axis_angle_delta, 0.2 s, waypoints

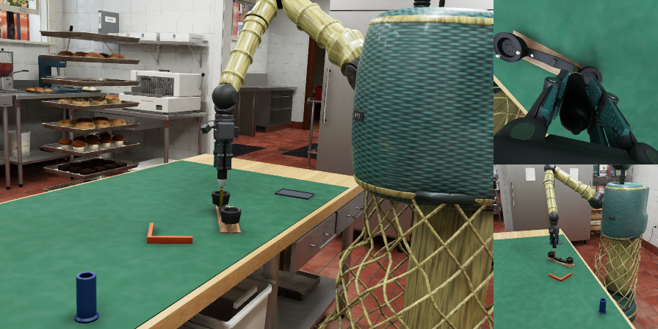R 502 -406 187, -1 -1 -100, 9 -100 1, 32. Base. Camera 775 1249 523, -21 -96 -20, -98 20 5

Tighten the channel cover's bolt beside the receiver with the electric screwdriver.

position: 0.0 0.1 -0.3; rotation: -0.95 0.26 -0.20 0.1; gripper: 2.2
base: 0.0 0.0 0.0
